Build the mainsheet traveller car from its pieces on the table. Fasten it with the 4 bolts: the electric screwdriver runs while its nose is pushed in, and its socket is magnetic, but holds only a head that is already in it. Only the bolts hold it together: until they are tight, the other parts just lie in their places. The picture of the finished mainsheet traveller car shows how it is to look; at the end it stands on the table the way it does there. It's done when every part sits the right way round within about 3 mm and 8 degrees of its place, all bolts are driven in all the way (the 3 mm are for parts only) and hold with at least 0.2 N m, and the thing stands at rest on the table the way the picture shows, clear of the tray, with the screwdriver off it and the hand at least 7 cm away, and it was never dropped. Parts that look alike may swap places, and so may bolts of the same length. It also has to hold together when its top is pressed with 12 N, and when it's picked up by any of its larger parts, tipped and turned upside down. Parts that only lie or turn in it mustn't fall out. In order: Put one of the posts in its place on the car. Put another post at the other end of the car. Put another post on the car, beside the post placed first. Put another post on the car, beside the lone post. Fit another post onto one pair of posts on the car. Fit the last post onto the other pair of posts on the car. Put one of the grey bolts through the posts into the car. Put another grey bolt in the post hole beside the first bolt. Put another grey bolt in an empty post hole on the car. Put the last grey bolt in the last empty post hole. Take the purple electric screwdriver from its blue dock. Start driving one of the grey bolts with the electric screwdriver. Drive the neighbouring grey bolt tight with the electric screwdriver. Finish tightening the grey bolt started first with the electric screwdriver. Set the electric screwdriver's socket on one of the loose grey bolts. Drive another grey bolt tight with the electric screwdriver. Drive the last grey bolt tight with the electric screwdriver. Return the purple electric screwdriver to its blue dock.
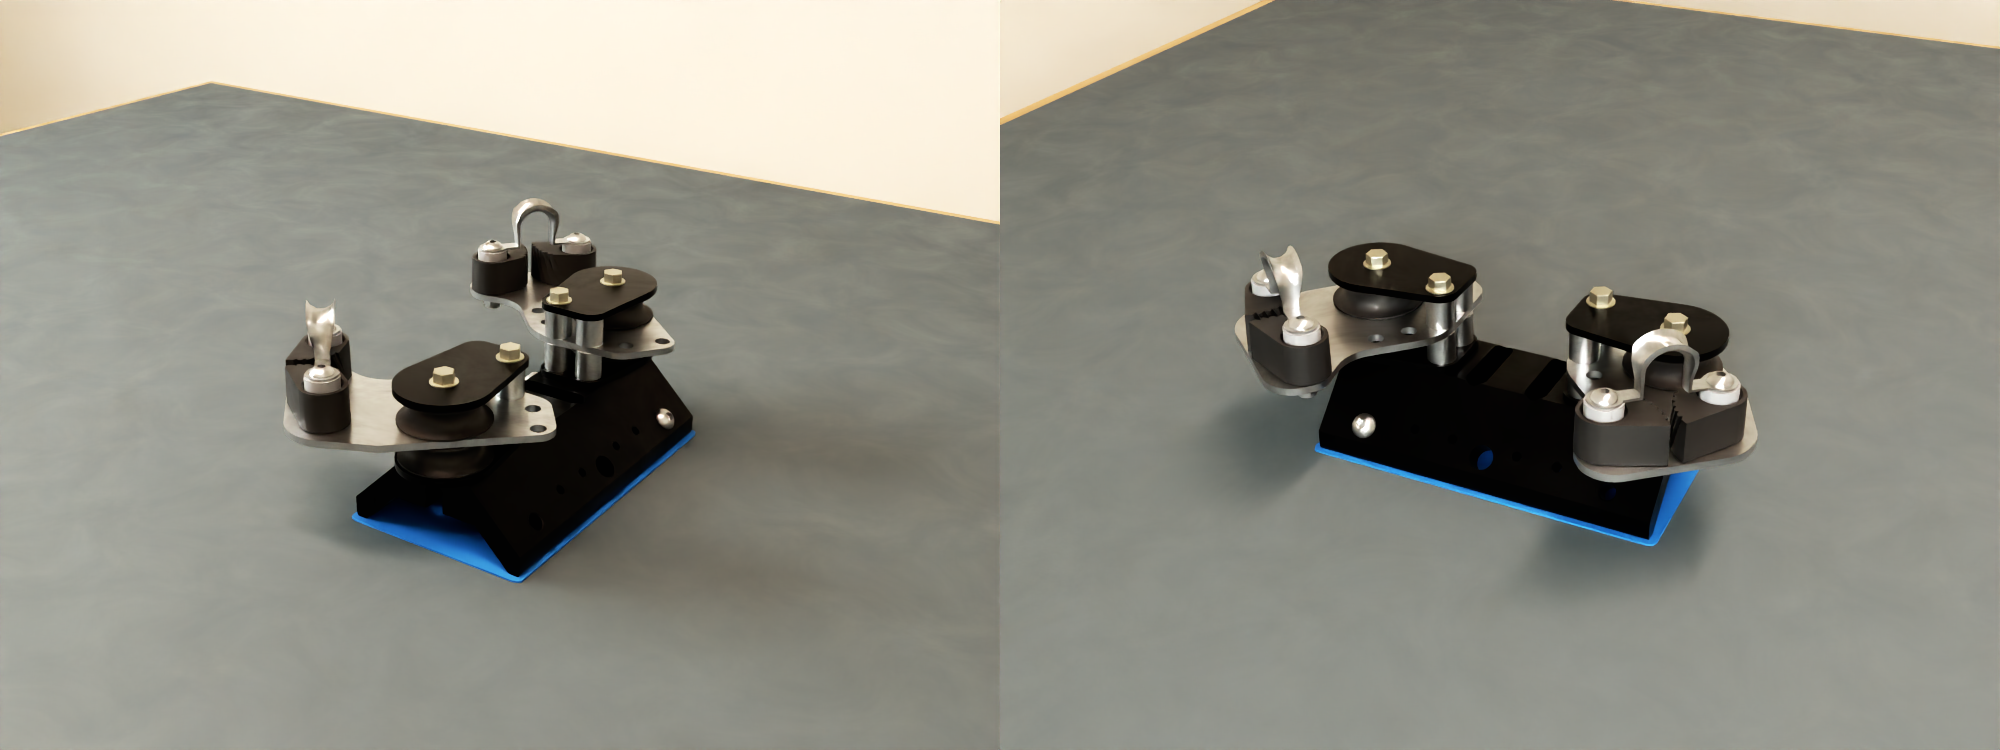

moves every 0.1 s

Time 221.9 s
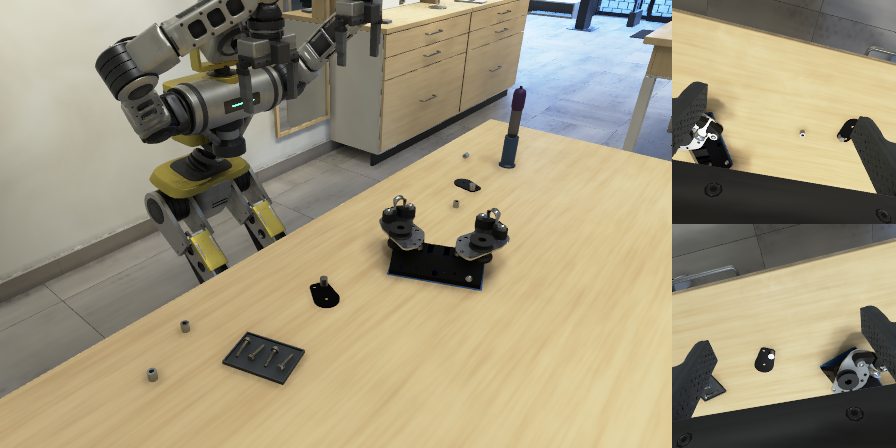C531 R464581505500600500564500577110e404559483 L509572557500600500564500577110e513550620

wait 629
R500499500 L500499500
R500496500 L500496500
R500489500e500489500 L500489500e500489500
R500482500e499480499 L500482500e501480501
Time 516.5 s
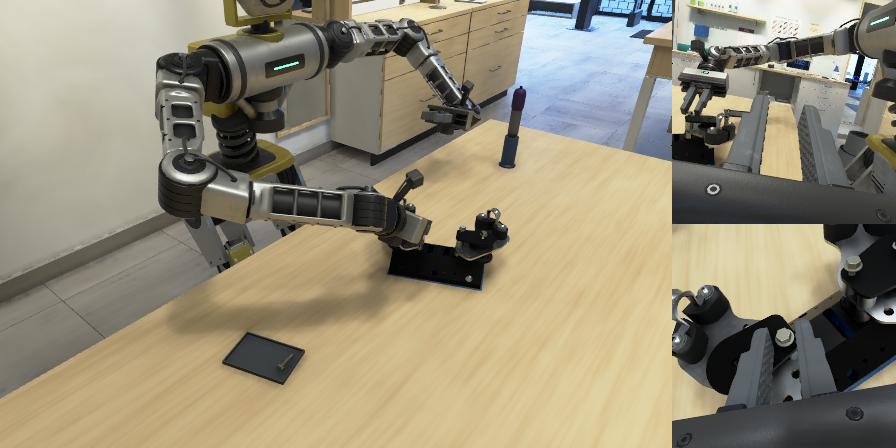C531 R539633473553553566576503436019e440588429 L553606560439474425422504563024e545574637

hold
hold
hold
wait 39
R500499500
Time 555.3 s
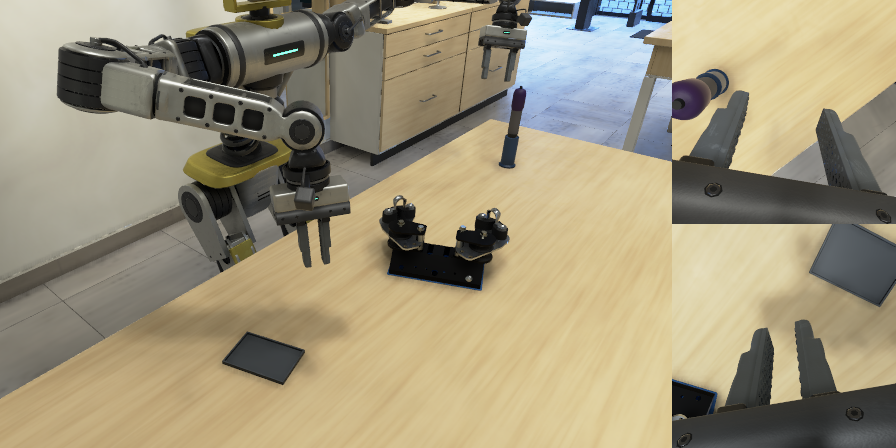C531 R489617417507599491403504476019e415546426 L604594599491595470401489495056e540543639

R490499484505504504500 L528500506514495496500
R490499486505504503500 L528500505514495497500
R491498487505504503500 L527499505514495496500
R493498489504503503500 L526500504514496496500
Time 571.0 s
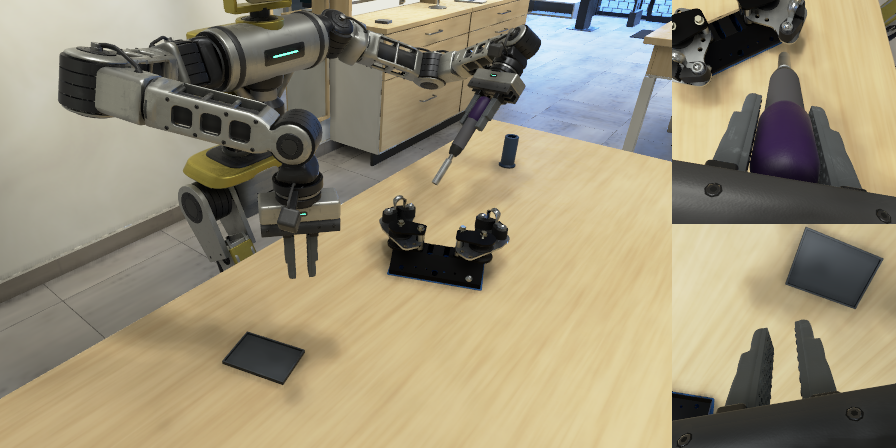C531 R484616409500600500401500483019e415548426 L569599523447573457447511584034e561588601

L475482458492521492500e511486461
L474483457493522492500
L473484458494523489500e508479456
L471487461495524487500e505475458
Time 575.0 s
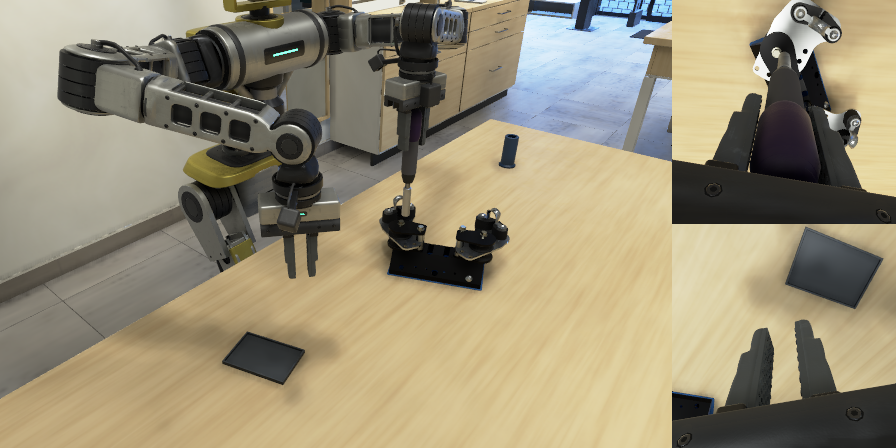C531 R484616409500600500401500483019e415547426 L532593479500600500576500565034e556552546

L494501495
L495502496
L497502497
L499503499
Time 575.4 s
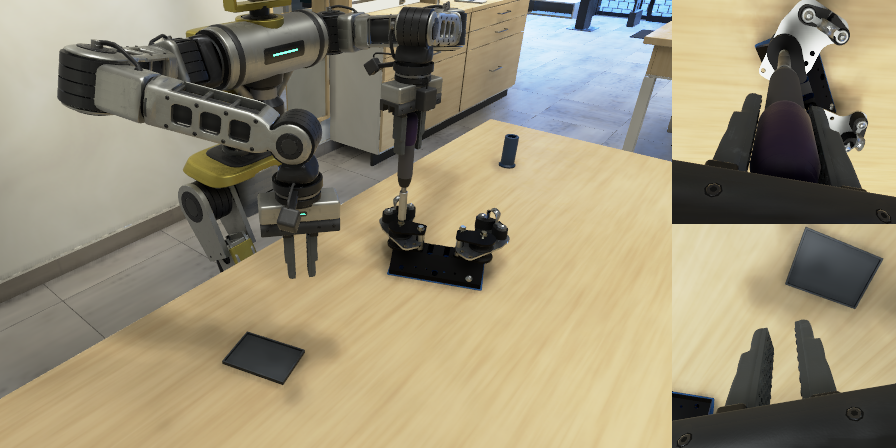C531 R484616409500600500401500483019e415547426 L530594478500600500576500565034e555552544

hold
hold
hold
L499499500
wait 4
L500500500
L500501500
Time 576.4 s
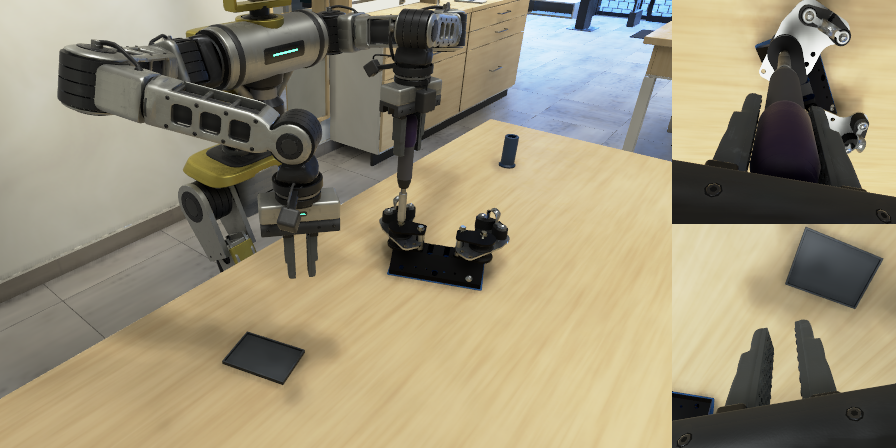C531 R484616409500600500401500483019e415547426 L530595478500600500576500565034e555553544

hold
L500500500
L500500500
L500501500
L500502500
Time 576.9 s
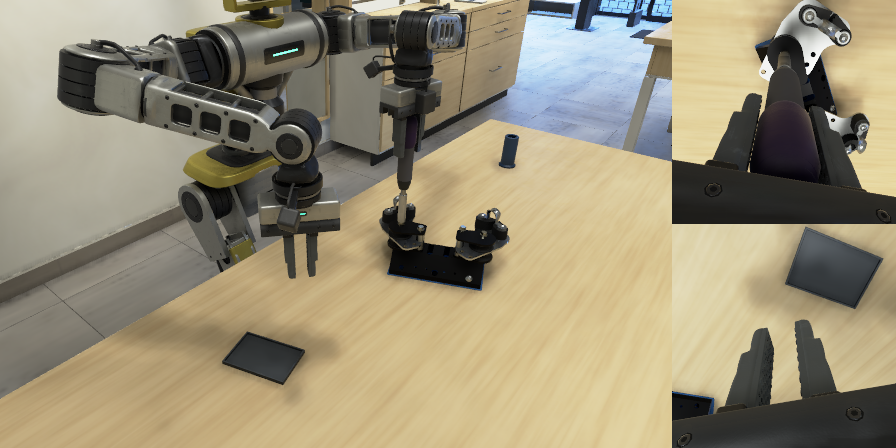C531 R484616409500600500401500483019e415547426 L530595478500600500576500565034e555553544

hold
L500503500
L500503500
L500503500
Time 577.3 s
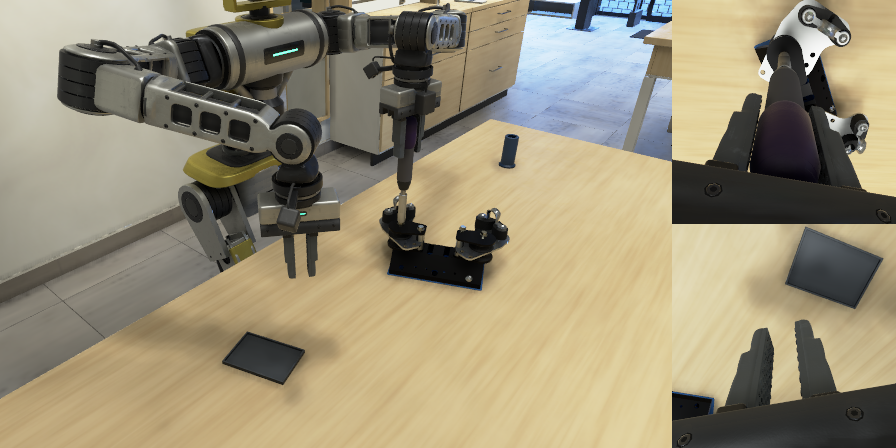C531 R484616410500600500401500483019e415547426 L530596478500600500576500565034e555553544

L501503500
L501504500
hold
L500504500
hold
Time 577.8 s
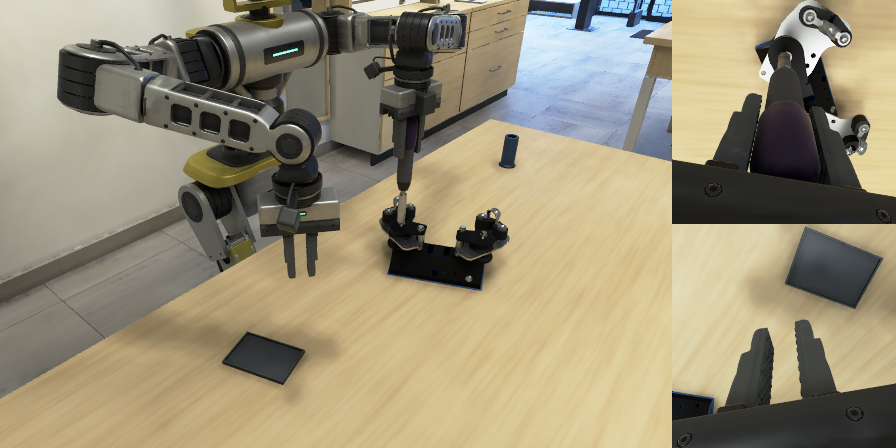C531 R484616410500600500401500483019e415547426 L530596478499600500576500565034e555553544

L501504500
hold
L500504500
hold
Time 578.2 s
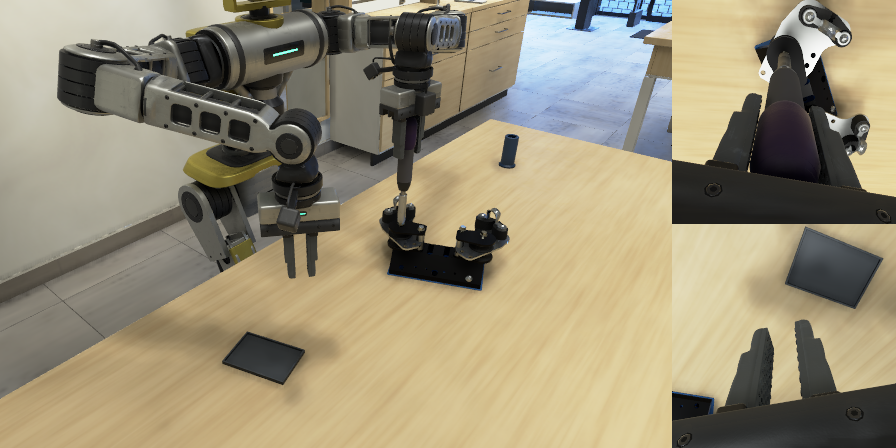C531 R484616410500600500401500483019e415547426 L530596478500600500576500565034e555553544

L501505500
hold
L500502500
L500503500
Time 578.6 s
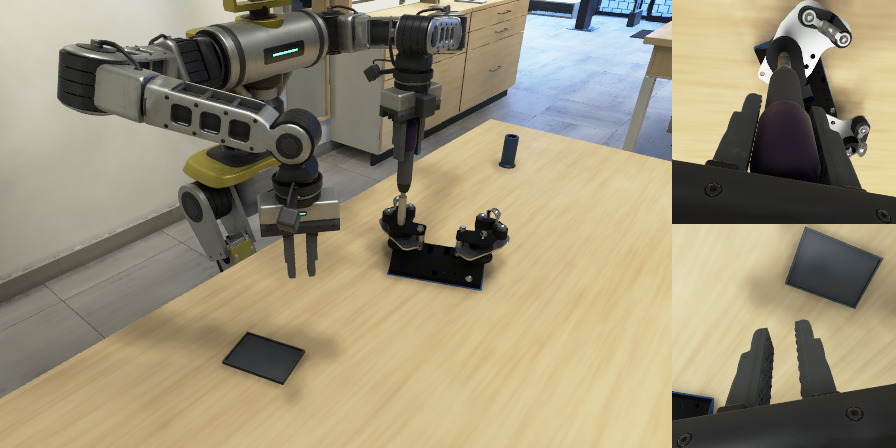C531 R484616410500600500401500483019e415547426 L530597478500600500576500565034e555554544

hold
L500503500
L500504499
hold
L500504500
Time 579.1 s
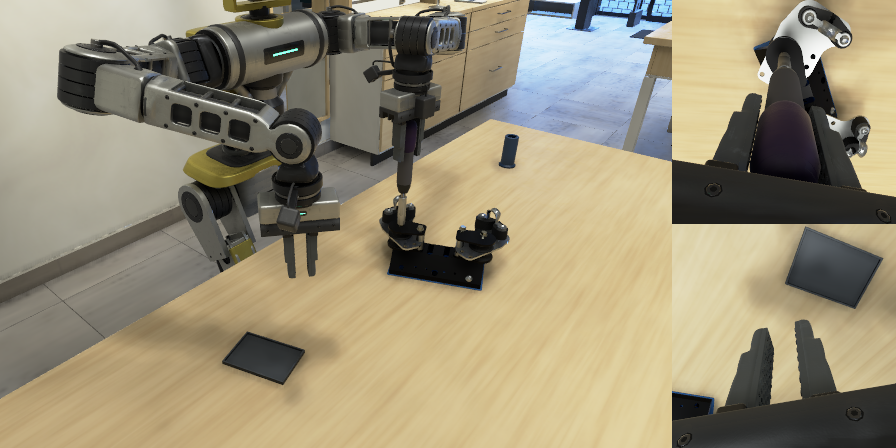C531 R484616410500600500401500483019e415547426 L530598478500600500576500565034e555554544

hold
hold
hold
hold
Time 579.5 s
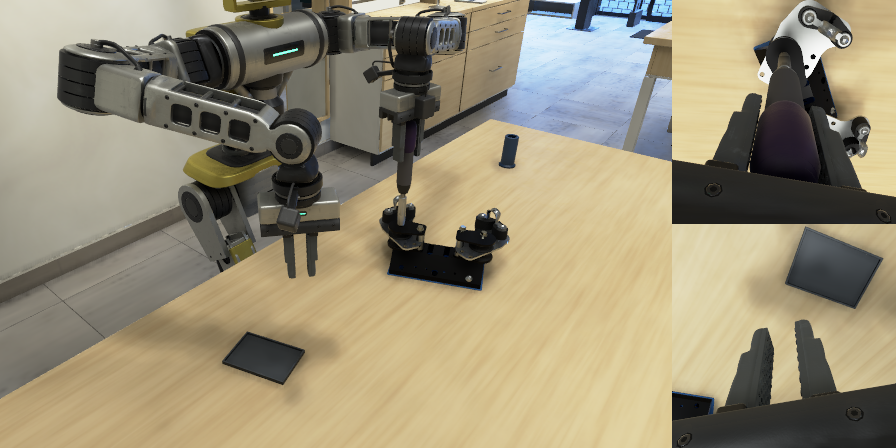C531 R484616410500600500401500483019e415547426 L530598478500600500576500565034e555554544

hold
hold
hold
hold
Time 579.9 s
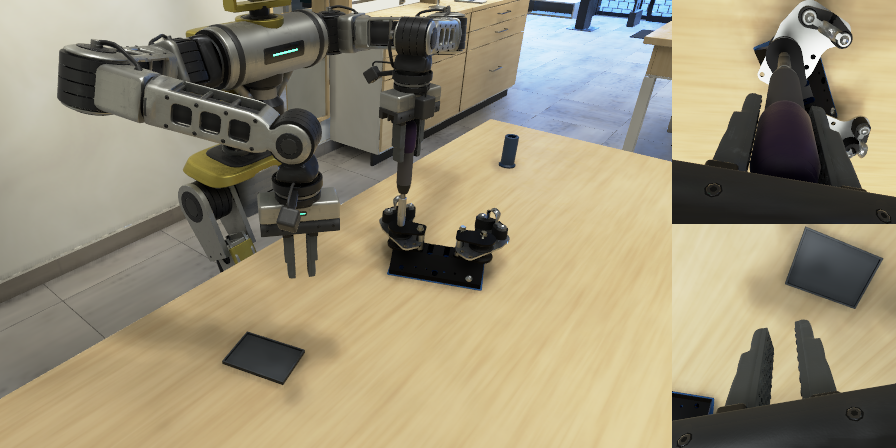C531 R484616410500600500401500483019e415547426 L530598478500600500576500565034e555554544

L500500500
L500496500
L500491500
L500486500
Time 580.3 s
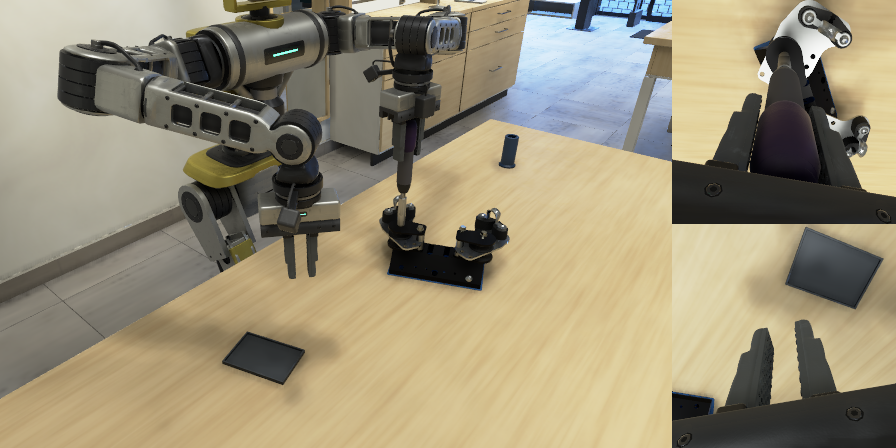C531 R484616409500600500401500483019e415547426 L530597478500600500576500565034e555554544

L500484500
L499489500
L500494500
hold
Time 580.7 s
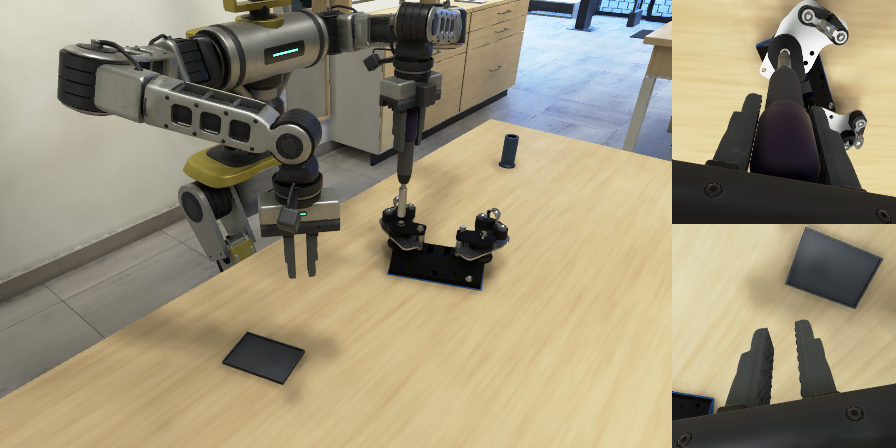C531 R484616409500600500401500483019e415547426 L530592478500600500576500565034e555551544

hold
hold
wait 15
L503498500
L508497498
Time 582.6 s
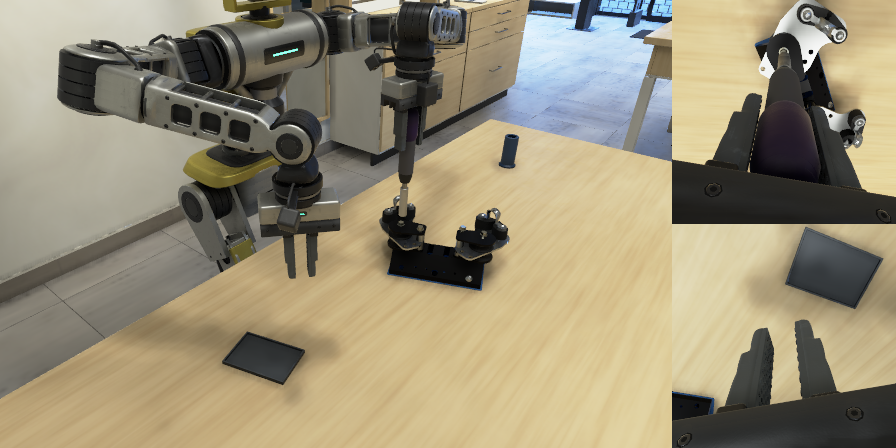C531 R484616409500600500401500483019e415547426 L531592478500600500576500565034e555551544

L518496496
L528496493
L529499493
L519504495
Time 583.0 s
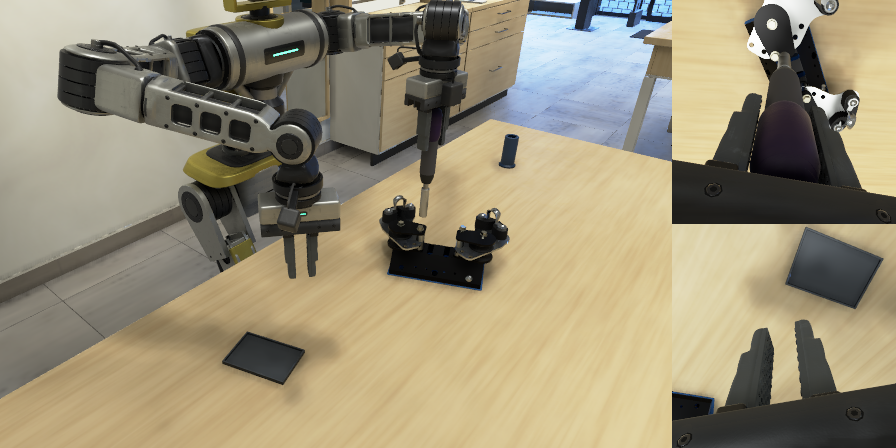C531 R484616409500600500401500483019e415547426 L542591475500600500576500565034e555551545

L508505498
L502502499
hold
hold
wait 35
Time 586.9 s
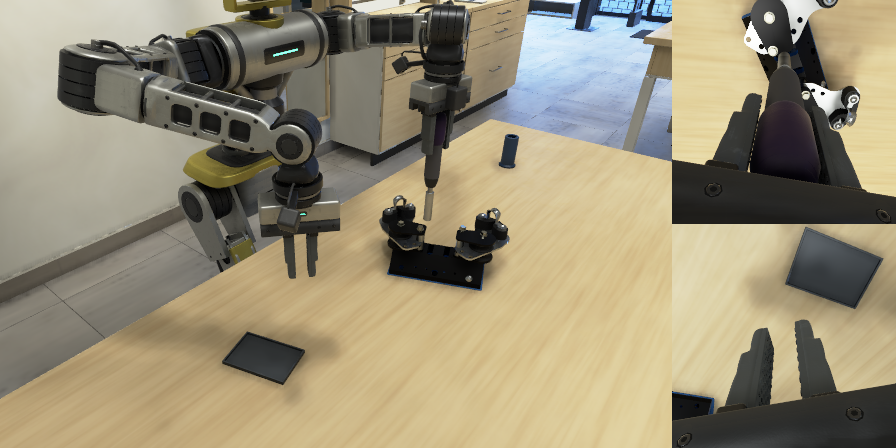C531 R484616409500600500401500483019e415547426 L543593475500600500576500565034e555552545

L498499499500497500500
L496500498500494500500
L494501496500491500500
L493501495500490500500
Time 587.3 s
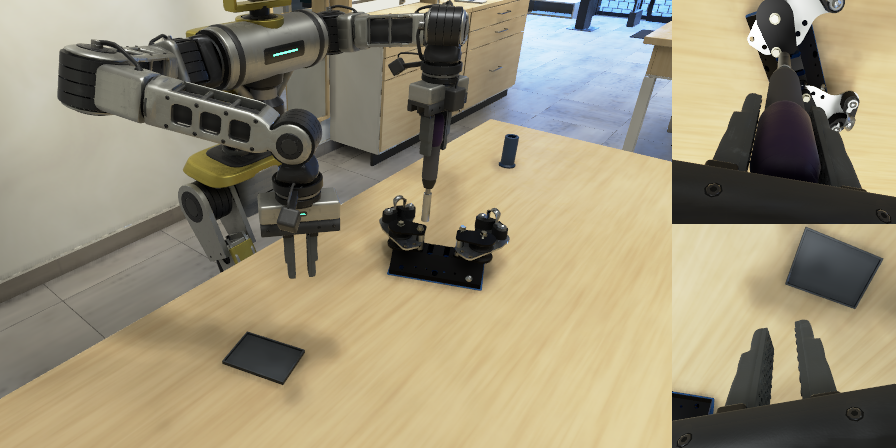C531 R484616409500600500401500483019e415547426 L541593474500600500571500570034e555552544

L494501495500490500500
L495502496500493500500
L497502498500496500500
L499502500
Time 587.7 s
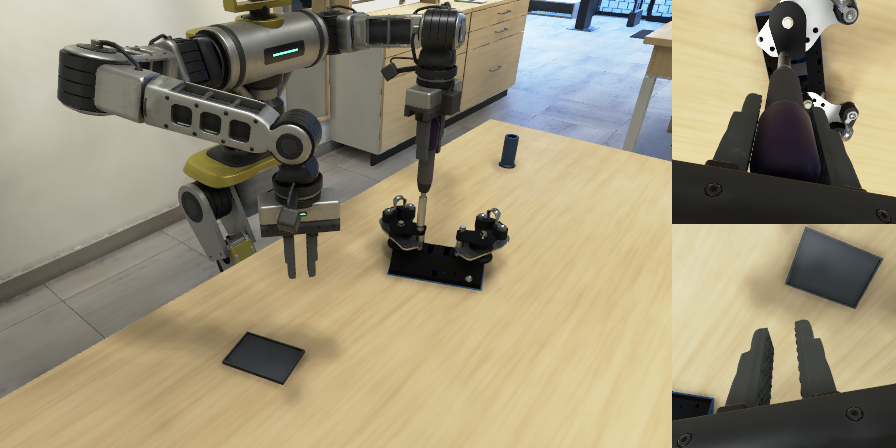C531 R484616409500600500401500483019e415547426 L539594472500600500563500578034e553552542

L500501500
hold
hold
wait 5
L501500500
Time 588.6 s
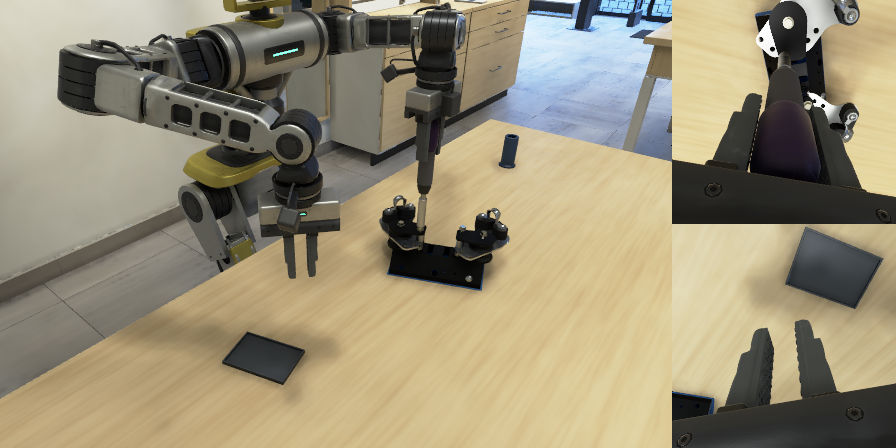C531 R484616409500600500401500483019e415547426 L539595472500600500563500578034e553552542

L501501500
L500501501
L500501501
L500501500
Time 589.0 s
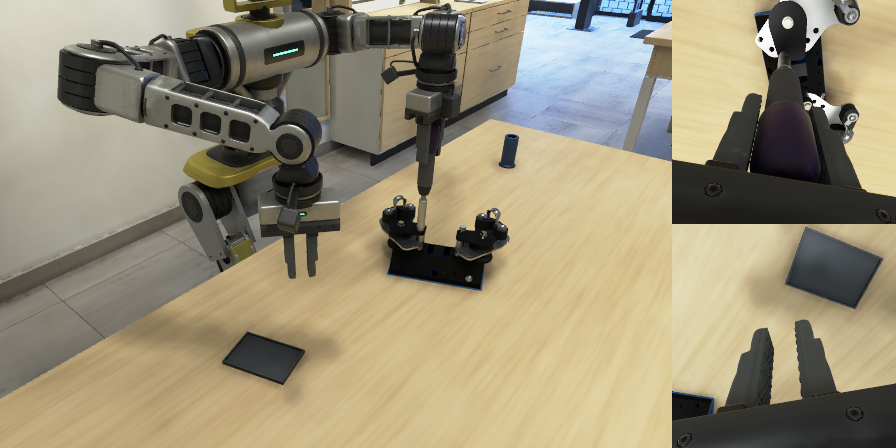C531 R484616409500600500401500483019e415547426 L539596472500600500563500578034e554553542

L500502501
L500502502
L501502502
hold
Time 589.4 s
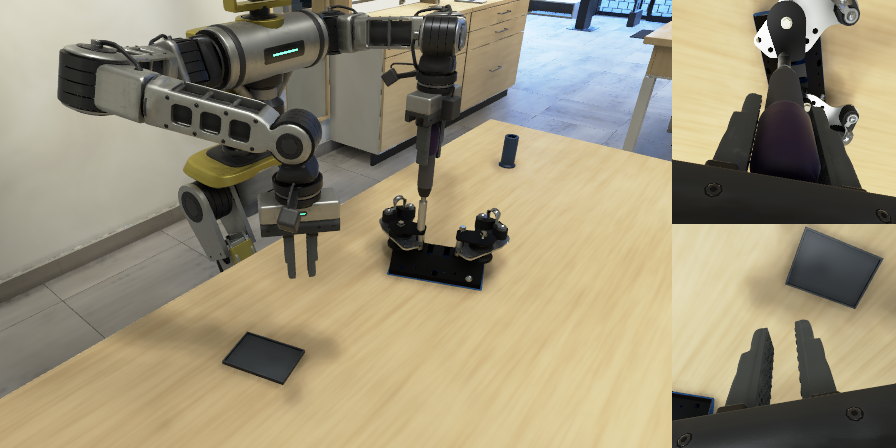C531 R484616409500600500401500483019e415547426 L540597473500600500563500578034e554553543

L500501500
L500502500
L499503500
hold
L500504500
hold
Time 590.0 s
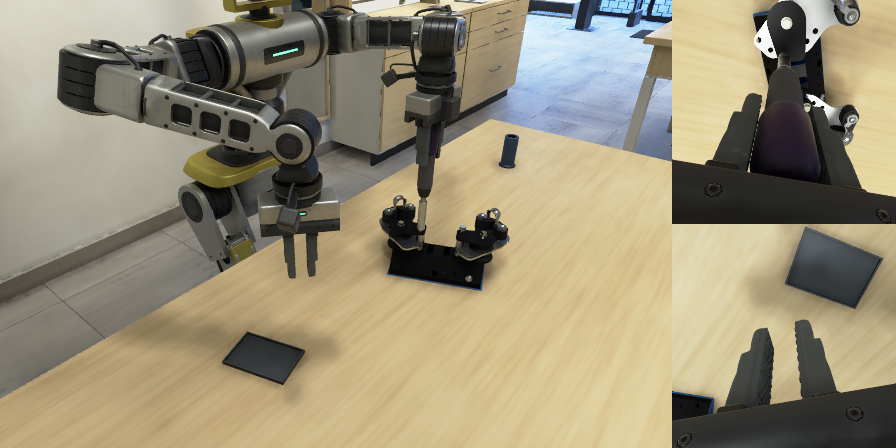C531 R484616410500600500401500483019e415547426 L539597473500600500563500578034e554553542

L500504500
L500504500
hold
L500504500
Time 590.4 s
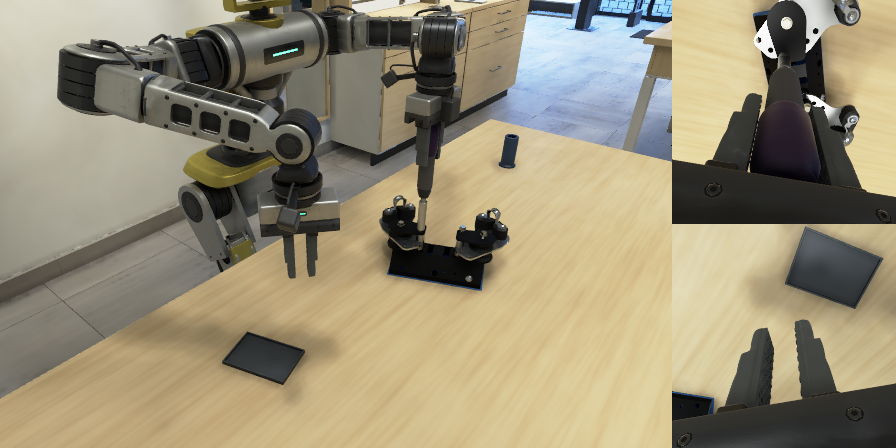C531 R484616410500600500401500483019e415547426 L539597473500600500563500578034e554554542

L500505500
hold
hold
L500504500
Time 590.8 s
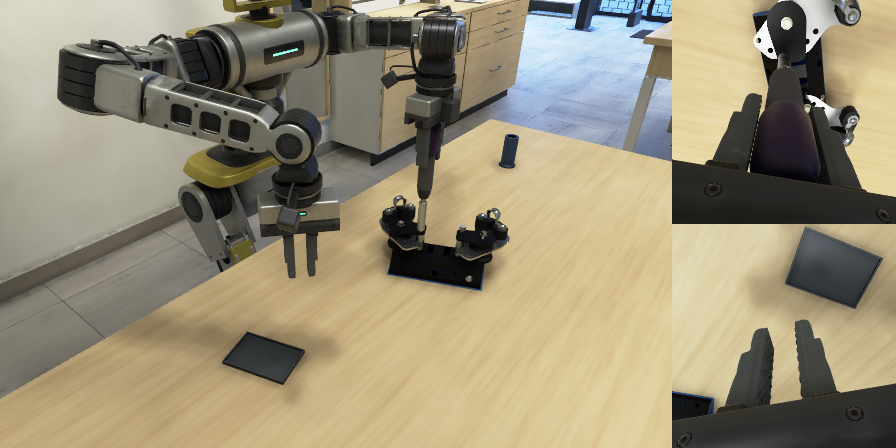C531 R484616410500600500401500483019e415547426 L539598473500600500563500578034e554554542

L501505500
hold
L501505500
L500505501
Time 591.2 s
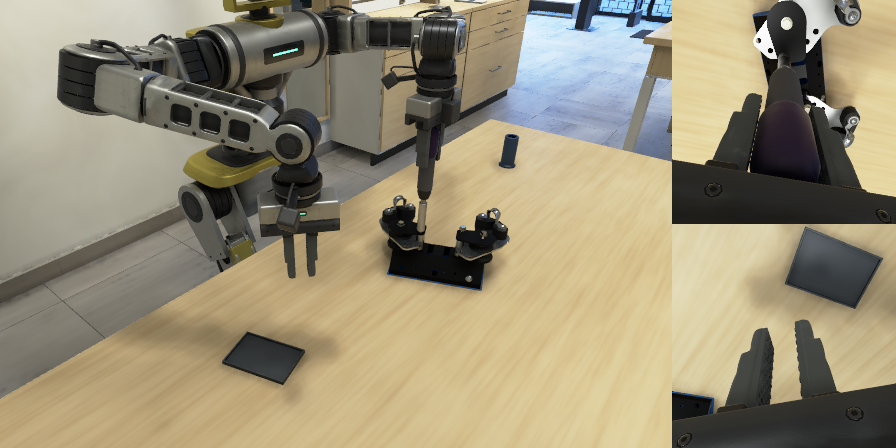C531 R484616410500600500401500483019e415547426 L540598473500600500563500578034e554554543

L500505501
L500505500
L500506500
hold
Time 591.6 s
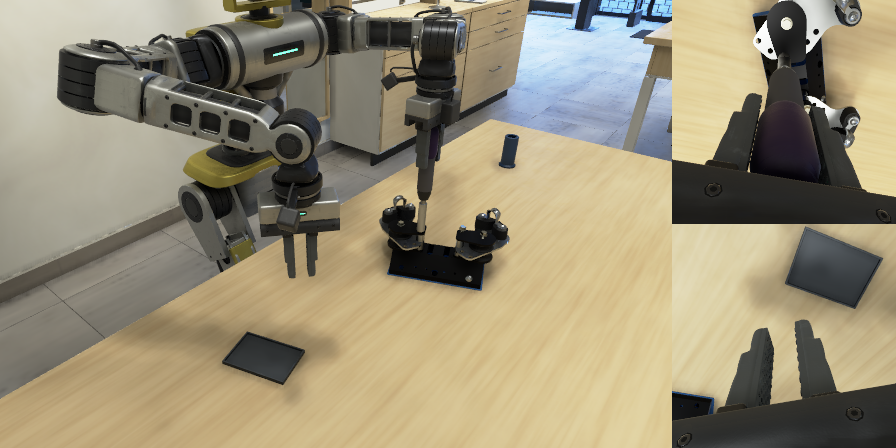C531 R484616410500600500401500483019e415547426 L539599473500600500563500578034e554554543

L500506500
L500506500
L500507500
L500507500
